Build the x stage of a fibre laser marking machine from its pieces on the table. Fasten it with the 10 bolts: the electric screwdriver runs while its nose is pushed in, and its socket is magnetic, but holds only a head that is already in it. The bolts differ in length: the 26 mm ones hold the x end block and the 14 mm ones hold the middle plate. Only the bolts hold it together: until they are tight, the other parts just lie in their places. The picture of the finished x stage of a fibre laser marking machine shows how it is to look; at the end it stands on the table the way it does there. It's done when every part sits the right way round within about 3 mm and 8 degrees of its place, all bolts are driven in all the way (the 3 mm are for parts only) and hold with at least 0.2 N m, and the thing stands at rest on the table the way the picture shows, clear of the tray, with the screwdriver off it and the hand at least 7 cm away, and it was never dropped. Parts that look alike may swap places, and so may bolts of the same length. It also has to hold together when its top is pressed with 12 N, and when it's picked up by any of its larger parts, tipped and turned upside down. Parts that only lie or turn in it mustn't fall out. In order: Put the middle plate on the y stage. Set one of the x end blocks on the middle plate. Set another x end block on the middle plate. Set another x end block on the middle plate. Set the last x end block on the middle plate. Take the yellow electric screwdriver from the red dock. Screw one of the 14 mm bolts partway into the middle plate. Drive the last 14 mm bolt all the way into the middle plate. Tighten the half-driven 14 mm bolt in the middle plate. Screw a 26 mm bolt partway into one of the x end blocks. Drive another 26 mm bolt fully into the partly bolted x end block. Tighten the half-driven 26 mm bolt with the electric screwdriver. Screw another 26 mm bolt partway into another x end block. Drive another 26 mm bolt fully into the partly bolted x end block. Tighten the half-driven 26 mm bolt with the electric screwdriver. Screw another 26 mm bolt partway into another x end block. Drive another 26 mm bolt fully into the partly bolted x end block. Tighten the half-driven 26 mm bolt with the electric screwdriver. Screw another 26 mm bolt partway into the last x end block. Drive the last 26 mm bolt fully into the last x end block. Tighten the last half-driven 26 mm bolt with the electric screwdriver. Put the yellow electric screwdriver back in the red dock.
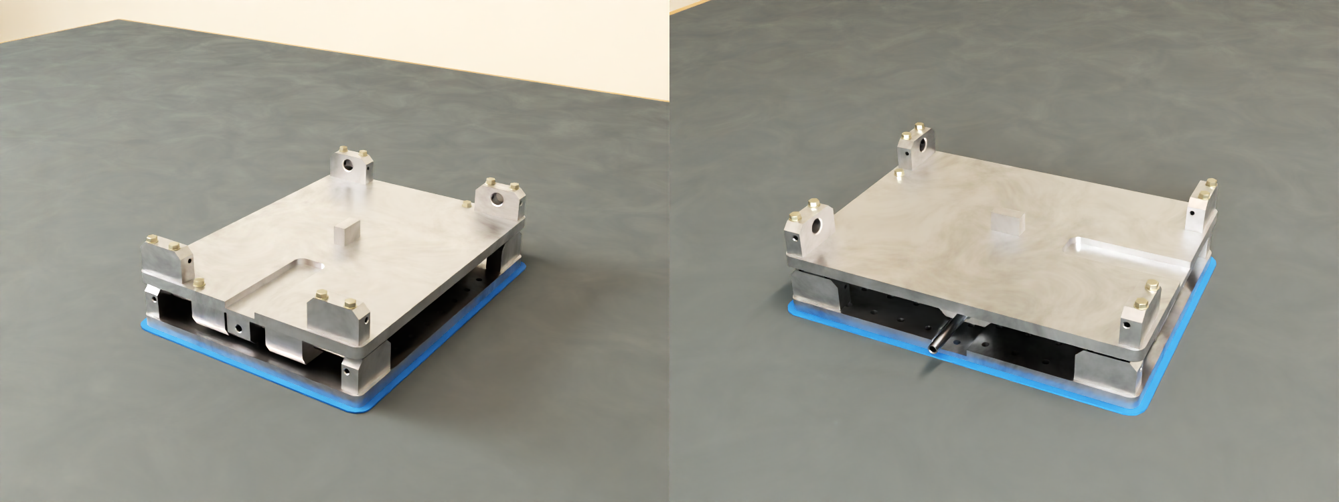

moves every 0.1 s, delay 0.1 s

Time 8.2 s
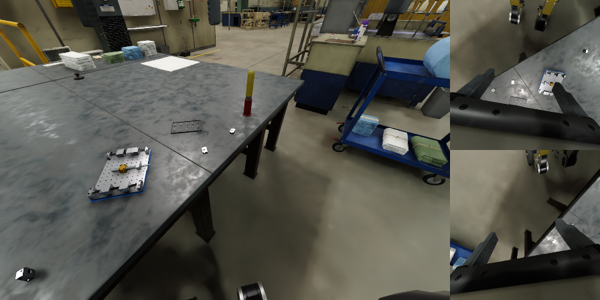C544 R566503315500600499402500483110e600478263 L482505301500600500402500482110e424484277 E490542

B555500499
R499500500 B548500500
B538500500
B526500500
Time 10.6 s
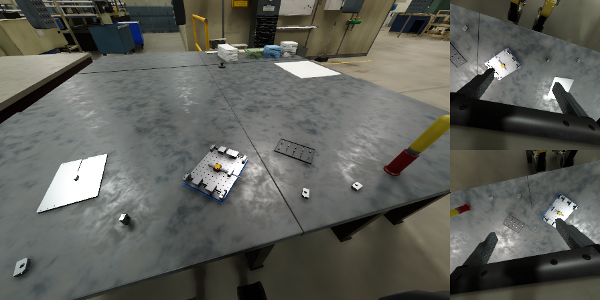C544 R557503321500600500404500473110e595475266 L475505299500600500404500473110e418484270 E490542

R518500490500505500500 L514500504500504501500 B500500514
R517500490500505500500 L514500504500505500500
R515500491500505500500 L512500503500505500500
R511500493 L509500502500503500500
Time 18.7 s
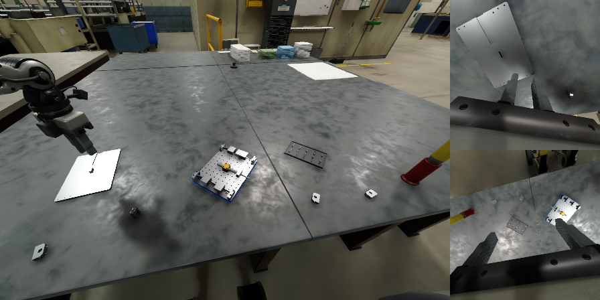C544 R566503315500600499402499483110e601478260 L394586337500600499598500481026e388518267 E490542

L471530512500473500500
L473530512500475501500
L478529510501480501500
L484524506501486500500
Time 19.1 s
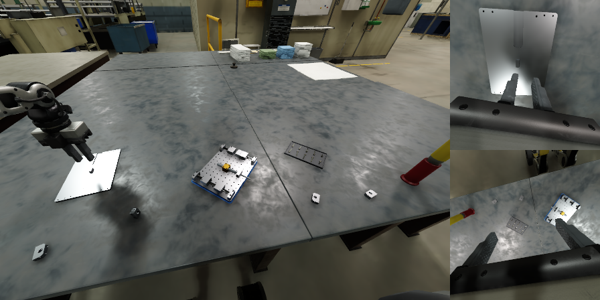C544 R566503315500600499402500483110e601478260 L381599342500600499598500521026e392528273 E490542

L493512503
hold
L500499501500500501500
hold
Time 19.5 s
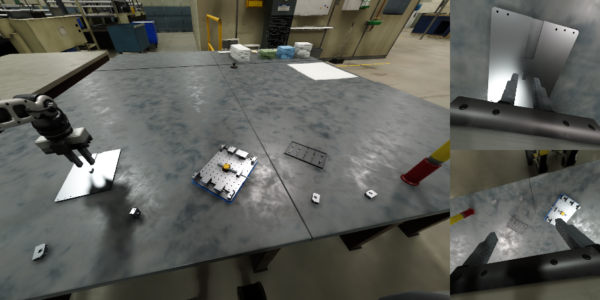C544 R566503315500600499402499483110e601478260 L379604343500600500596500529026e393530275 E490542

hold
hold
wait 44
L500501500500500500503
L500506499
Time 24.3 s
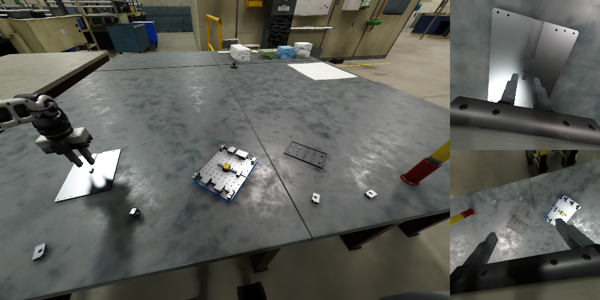C544 R566503315500600499402500483110e601478260 L379604343500600500596500530026e393530275 E490542

L500511498500500499493
L500512499
L500511500
L501509500
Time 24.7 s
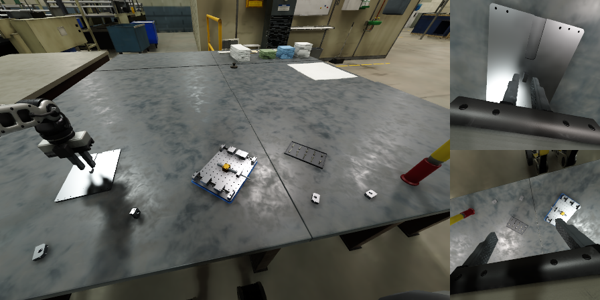C544 R566503315500600499402500483110e601478260 L378608343501600500595500530022e394533275 E490542

L501509499
L500508499
L500506500
L500503500
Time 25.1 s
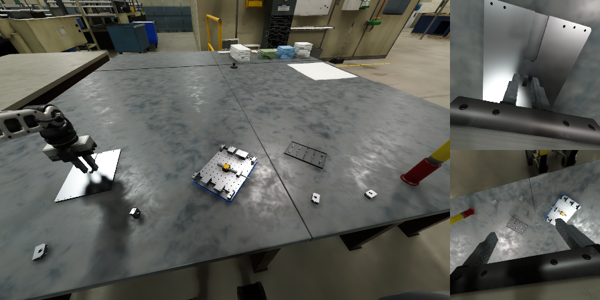C544 R566503315500600499402500483110e601478260 L379612342501600500595500530022e394535276 E490542

L500501500
hold
L500500500500500500478
L500500500
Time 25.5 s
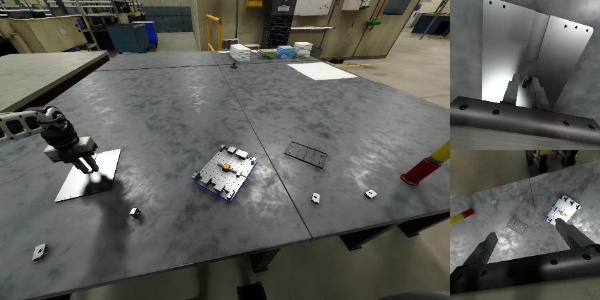C544 R566503315500600499402500483110e601478260 L379612342501600500596500530020e394535276 E490542

hold
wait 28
L499494500
L499484500
L504477502501501500500
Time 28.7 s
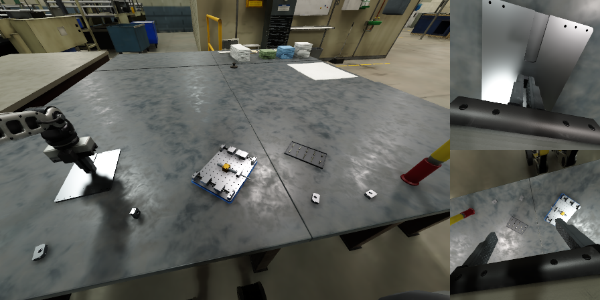C544 R566503315500600499402500483110e601478260 L378611342500600499595500530008e394534275 E490542

L511475503501503500500
L518480504500504500500
L524485506500506500500
L532489508500509500500
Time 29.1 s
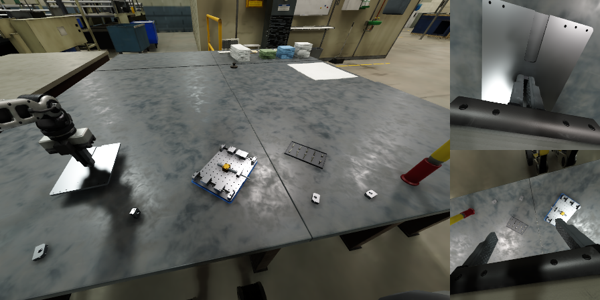C544 R566503315500600499402500483110e601478260 L384603344500600500597500525008e393528275 E490542

L539492509500511500500
L544495510500511499500e514492511
L547497510500512499500
L547496511500513500500
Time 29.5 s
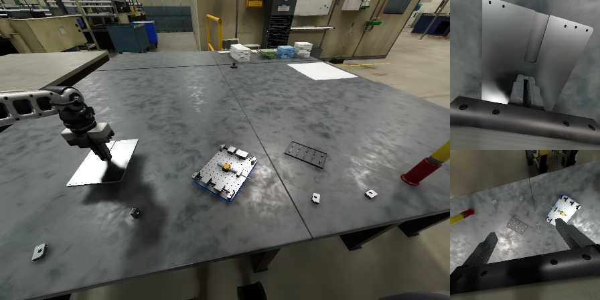C544 R566502315500600499402500483110e601478260 L401600348500600500600500509008e399524279 E490542

L547495512500513500500
L547496511500513500500
L547497511500512500500
L547497511500512499500
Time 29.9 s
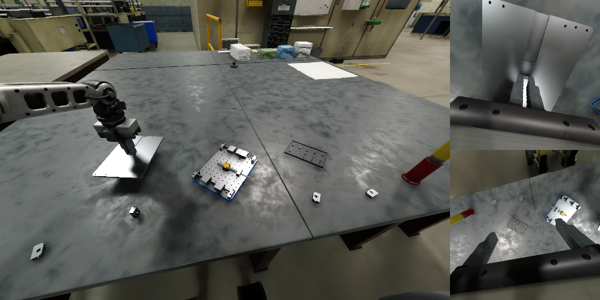C544 R566502315500600499402500483110e601478260 L422598352500600500599500489008e409524285 E490542

L547496510500513499500
L547496510500513500500
L547495511500513500500
L548496511500512500500
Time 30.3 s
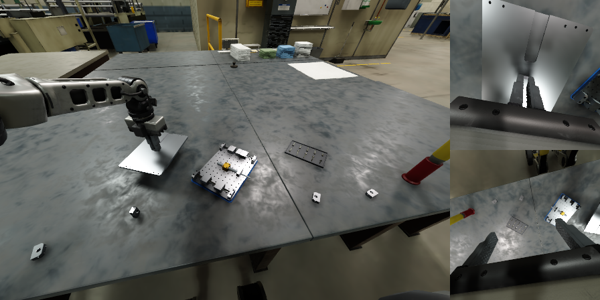C544 R566502315500600499402500483110e601478260 L443598357500600499595500470008e422526292 E490542

L548496511501512500500
L546497511501512500500
L544497512500512500500
L535497509500510500500
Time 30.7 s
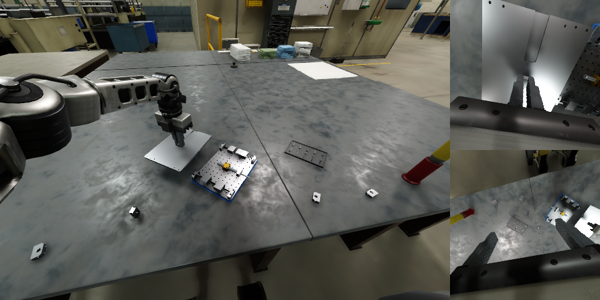C544 R566502315500600499402500483110e601478260 L463597362500600500588500453008e443531295 E490542

L518497504
hold
hold
hold
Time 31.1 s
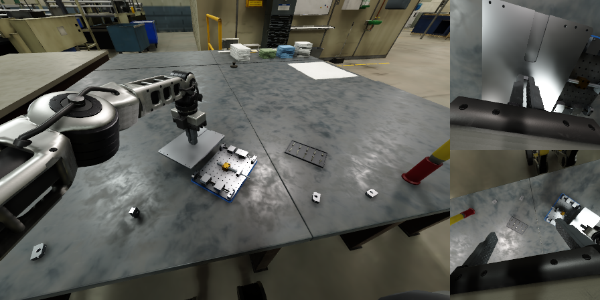C544 R566502315500600499402500483110e601478260 L470597364500600500585500447008e449533295 E490542

hold
hold
hold
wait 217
L505499497
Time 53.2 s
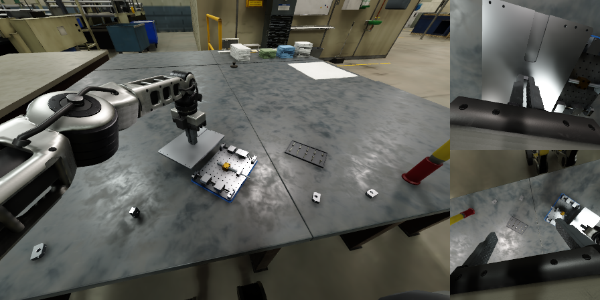C544 R566502315500600499402500483110e601478260 L470597364500600500585500447008e449533295 E490542

L514501491
L520503486
L521503485
L522503485
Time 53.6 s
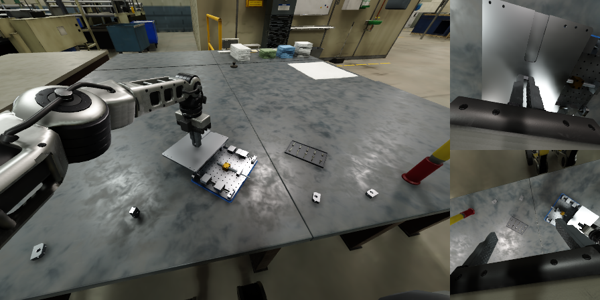C544 R566502315500600499402499483110e601478260 L476598360500600500585500447008e446531295 E490542

L522502486e502492500
L523502485
L523503485
L517502488
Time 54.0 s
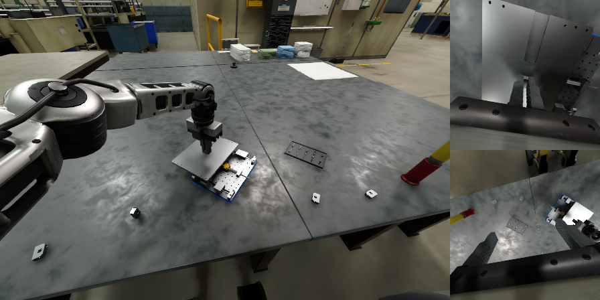C544 R566503315500600499402499483110e601478260 L486601353500600500585500447008e447529295 E490542

L508499495
hold
hold
hold
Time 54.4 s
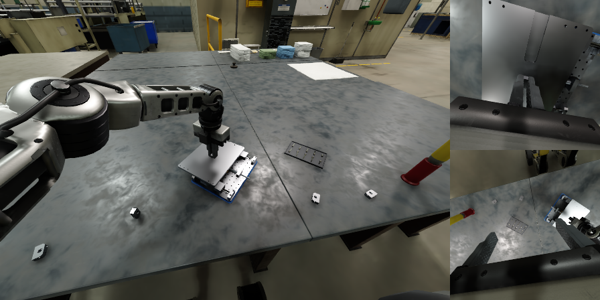C544 R566503315500600499402500483110e601478260 L489602351500600500585500447008e448529295 E490542

hold
hold
hold
hold
hold
hold
L500498500
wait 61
L503498498
L510498494
L516499490
L518499489
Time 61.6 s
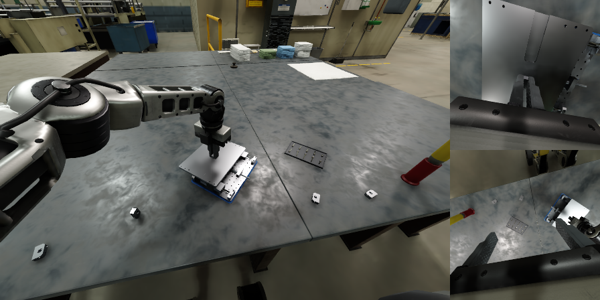C544 R566503315500600499402500483110e601478260 L492602350500600500585500447008e449529295 E490542

L516499489
L515499490
L513500492
L510501494
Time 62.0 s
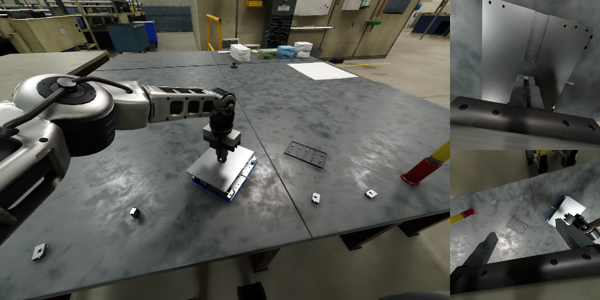C544 R566503315500600499402500483110e601478260 L499603345500600500585500447008e452528295 E490542

L506501496
L503501497
L501501499
L500502499
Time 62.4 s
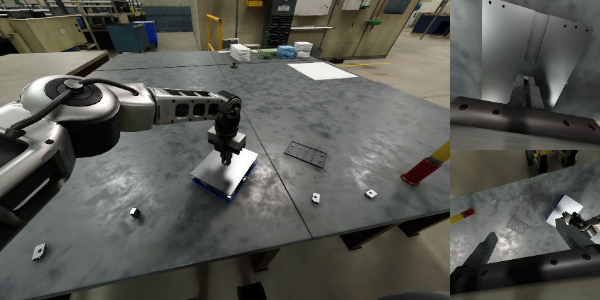C544 R566503315500600499402500483110e601478260 L502604344500600500585500447008e452529295 E490542

L500501500
hold
hold
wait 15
L500502500500500500514
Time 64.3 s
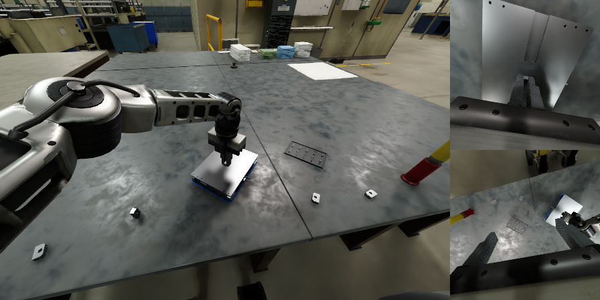C544 R566503315500600499402500483110e601478260 L502604344500600500585500447008e453529295 E490542

L500502500500500500506
hold
L500500500500500500509
hold
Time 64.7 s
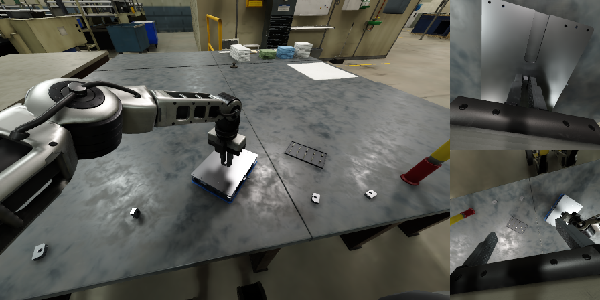C544 R566503315500600499402500483110e601478260 L502605344500600500585500447014e453529295 E490542

hold
hold
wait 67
L499495499
L498485499
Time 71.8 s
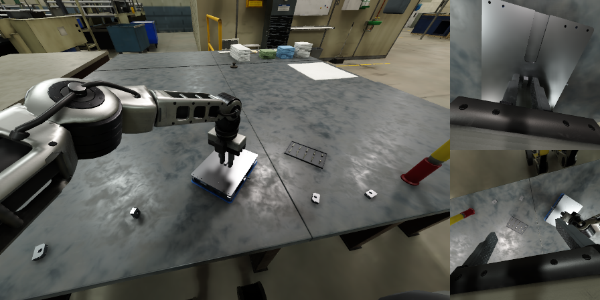C544 R566503315500600499402499483110e601478260 L501604344500600500585500447022e452529295 E490542

L493476497500499499500
L486473494500498499500
L478473492501498498505
L473474489502498497500
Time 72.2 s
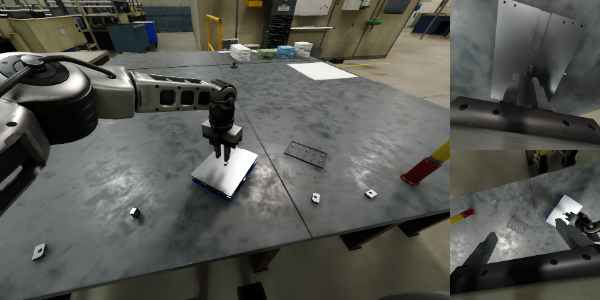C544 R566503315500600499402499483110e601478260 L496593341502600501586499449026e443520294 E490542

L468473487502498497500
L464472486503499496500e454473484
L462472486504500496500
L461472485504500496500
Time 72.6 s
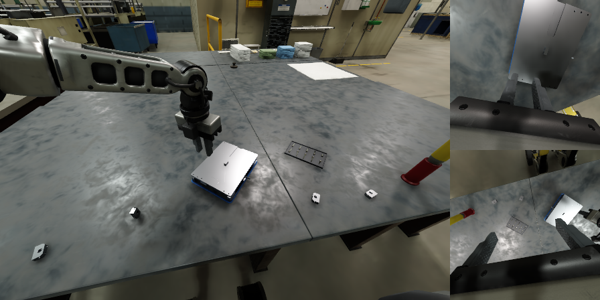C544 R566503315500600499402499483110e601478260 L480581335507600507587497450027e422508288 E490542

L461471486504500497500
L460471486504500497500
L460472485504501497505
L460472485505501498500
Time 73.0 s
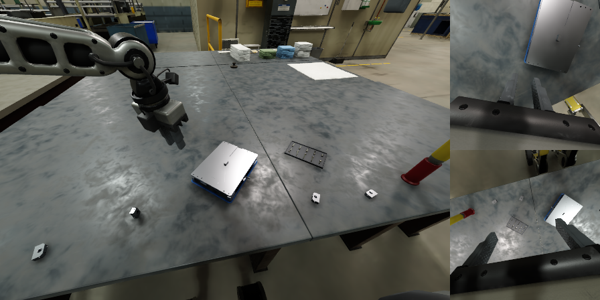C544 R566503315500600499402499483110e601478260 L463568329513598514586496449032e403502274 E490542

L461471485505501498497
L461471486505501498500e469496463
L461472486505501499500
L461473485505501499500
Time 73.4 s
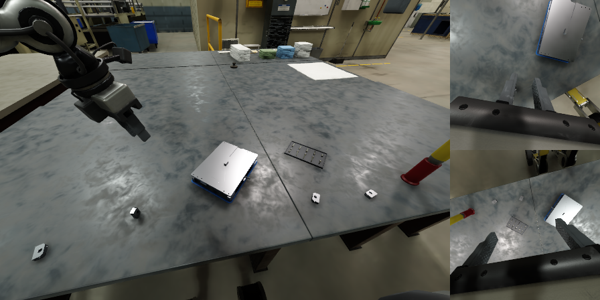C544 R566503315500600499402499483110e601478260 L446556323516596522585498448029e388501258 E490542

L460473485505501499500
L460472486505501499500
L470477490504501499500
L486489496
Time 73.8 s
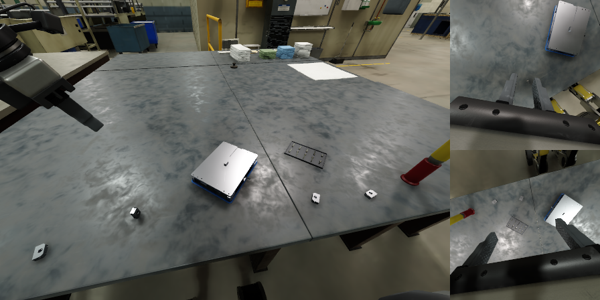C544 R566503315500600499402499483110e601478260 L430544317519594529584500446029e379506243 E490542

L497498500
hold
hold
hold
hold
